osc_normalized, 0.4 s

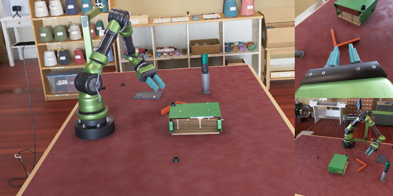R 271 257 98, 60 -56 -57, -69 -72 -2, 32. Camera 380 -1506 680, -9 94 -34, 99 7 -8

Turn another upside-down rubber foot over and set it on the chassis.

[-0.352, 0.462, -0.107, 0.281, 0.263, 0.108, 0.35]
